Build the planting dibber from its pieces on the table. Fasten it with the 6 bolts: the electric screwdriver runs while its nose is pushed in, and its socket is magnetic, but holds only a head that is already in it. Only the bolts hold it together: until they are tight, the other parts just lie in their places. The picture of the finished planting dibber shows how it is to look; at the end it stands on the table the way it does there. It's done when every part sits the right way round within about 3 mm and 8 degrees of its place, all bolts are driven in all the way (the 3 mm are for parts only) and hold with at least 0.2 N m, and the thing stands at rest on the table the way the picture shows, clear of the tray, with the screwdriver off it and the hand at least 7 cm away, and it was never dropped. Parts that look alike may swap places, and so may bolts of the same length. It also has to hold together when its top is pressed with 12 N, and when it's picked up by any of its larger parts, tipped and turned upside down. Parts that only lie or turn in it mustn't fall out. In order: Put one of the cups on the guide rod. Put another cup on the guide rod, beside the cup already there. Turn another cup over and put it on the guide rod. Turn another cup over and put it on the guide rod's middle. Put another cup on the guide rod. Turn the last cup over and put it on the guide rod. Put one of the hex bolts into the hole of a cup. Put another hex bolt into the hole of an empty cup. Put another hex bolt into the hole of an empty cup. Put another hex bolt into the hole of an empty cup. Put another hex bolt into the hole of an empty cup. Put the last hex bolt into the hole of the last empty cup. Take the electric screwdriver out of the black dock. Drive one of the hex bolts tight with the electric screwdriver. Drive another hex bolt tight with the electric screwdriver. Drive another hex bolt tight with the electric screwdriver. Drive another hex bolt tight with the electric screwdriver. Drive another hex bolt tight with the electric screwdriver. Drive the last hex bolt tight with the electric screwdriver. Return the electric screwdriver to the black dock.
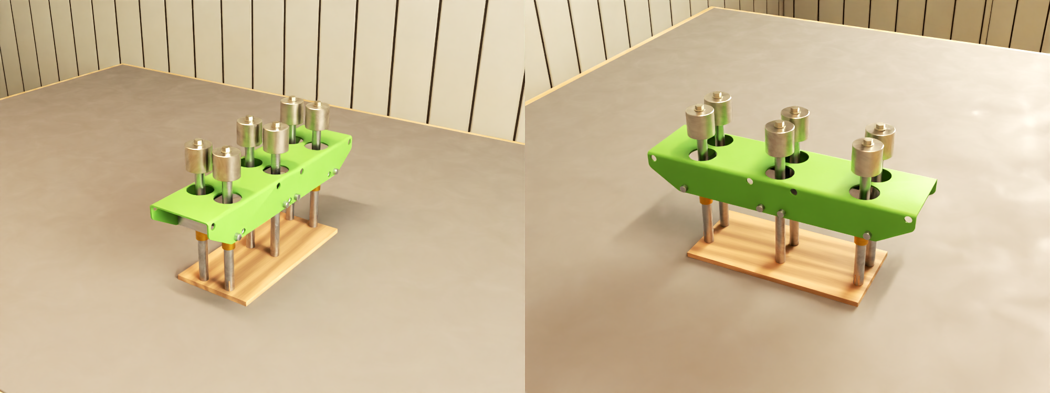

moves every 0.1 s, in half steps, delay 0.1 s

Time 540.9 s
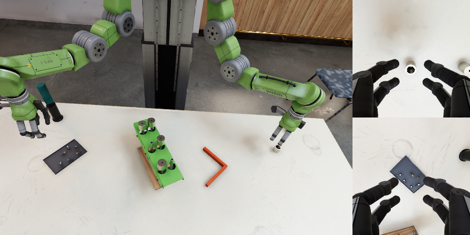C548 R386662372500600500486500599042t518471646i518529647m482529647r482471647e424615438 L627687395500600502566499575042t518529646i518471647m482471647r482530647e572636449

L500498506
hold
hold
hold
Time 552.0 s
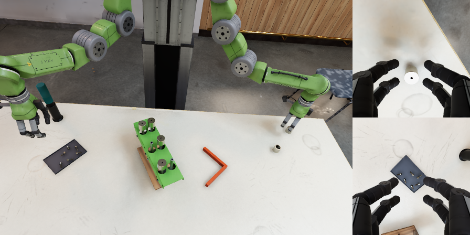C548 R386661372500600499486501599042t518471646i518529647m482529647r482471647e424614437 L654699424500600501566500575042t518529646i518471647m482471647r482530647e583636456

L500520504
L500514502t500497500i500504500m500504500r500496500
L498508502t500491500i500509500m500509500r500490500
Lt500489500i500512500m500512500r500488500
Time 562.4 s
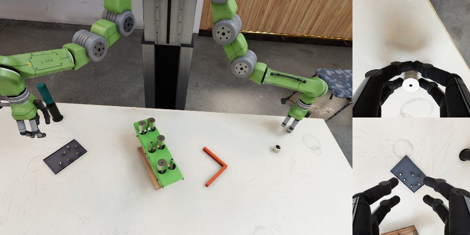C548 R386661372500600499486501599042t518471646i518529647m482529647r482471647e424614437 L654701424500600500565500576000t518509642i518497640m482480646r482520646e583636457

L467466487
L450462474
L433460465
L420458460
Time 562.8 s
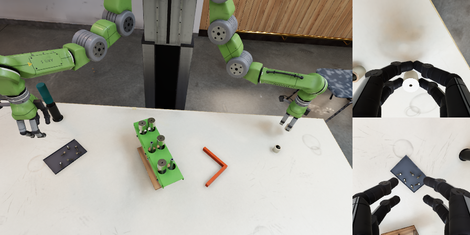C548 R386661372500600499486501599042t518471646i518529647m482529647r482471647e424614437 L646694420500600500565500576000t518509642i518497640m482480646r482520646e578637457

L412458457
L406462458500504502500
L406466458500510502500
L406468456500522502500
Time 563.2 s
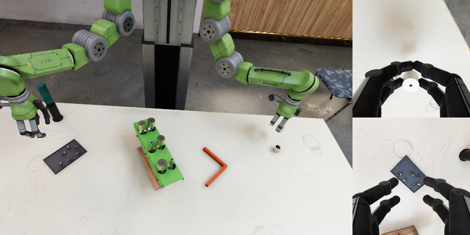C548 R386662372500600499486501599042t518471646i518529647m482529647r482471647e424614437 L627686411501600500567499575000t518509642i518497640m482480646r482520646e568639457

L406468454500536502500e470502497
L408468457500544504500
L410468459500548504500
L410468459500548502500e474478498
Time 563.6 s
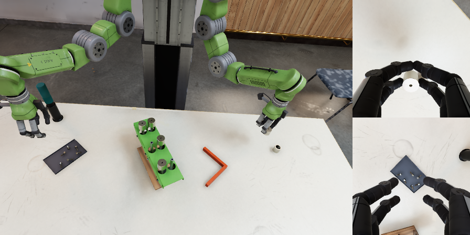C548 R386662372500600499486501599042t518471646i518529647m482529647r482471647e424615437 L608679401501600500584499555000t518509642i518497640m482480646r482520646e560640458

L406470458500550502500e474468498
Re500502498 L406468456500550502500e478462496
L406470456500548502500e481462492
L408472455500548502500e483464487
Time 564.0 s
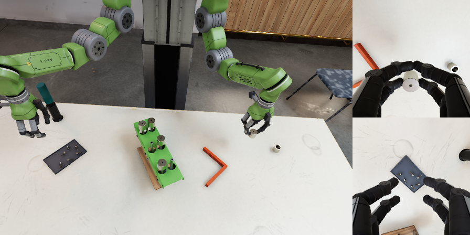C548 R386662373500600499486501599042t518471646i518529647m482529647r482471647e424614437 L588672391501600501598499521000t518509642i518497640m482480646r482520646e555634457

Re500504498 L410472453498548502500e486462481
L410472451498548502500
L410472453500548502500e485468469
Re500500498 L406470452500548502500
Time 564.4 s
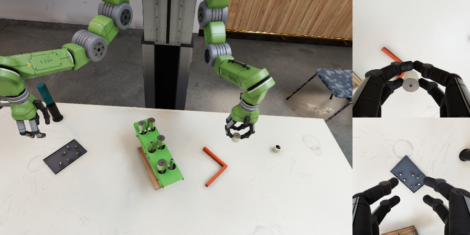C548 R386662372500600499486501599042t518471646i518529647m482529647r482471647e424614437 L568667381501600501599499486000t518509642i518497640m482480646r482520646e551627454

L404472454498548502500e481468463
Re500506498 L406478458498546502500
L408474457498540502500
L408478459500526502500
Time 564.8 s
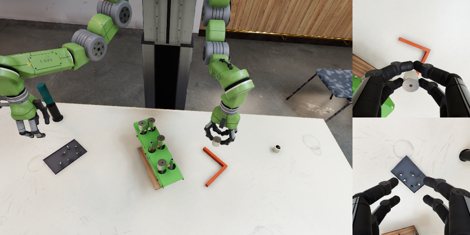C548 R386662372500600499486501599042t518471646i518529647m482529647r482471647e424614437 L548662371501600501588499453000t518509642i518497640m482480646r482520646e547620446

L410472457500512502500
L408476459
L408478459
L412484461498500502500
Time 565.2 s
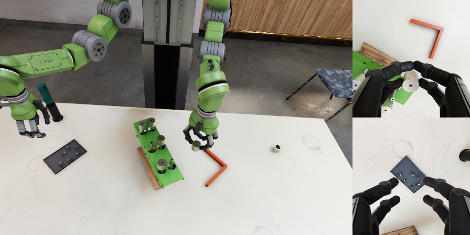C548 R386662372500600499486501599042t518471646i518529647m482529647r482471647e424615437 L528657361501600501584500446000t518509642i518497640m482480646r482520646e540615436

L421488462
L437494469
L458500475
L479512488
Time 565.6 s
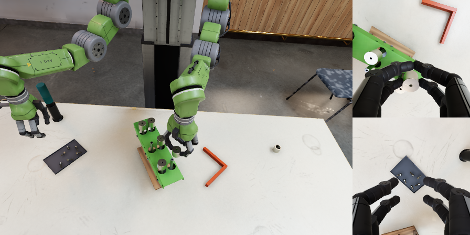C548 R386662372500600499486501599042t518471646i518529647m482529647r482471647e424615437 L512655353501600501584500445000t518509642i518497640m482480646r482520646e533610427

L494516499
L500510504
hold
hold
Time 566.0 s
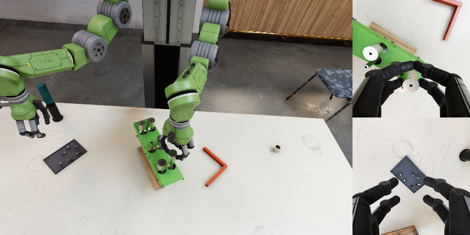C548 R386662372500600499486501599042t518471646i518529647m482529647r482471647e424615437 L510658352500600501584500446000t518509642i518497640m482480646r482520646e531610425

L502498502
hold
hold
hold
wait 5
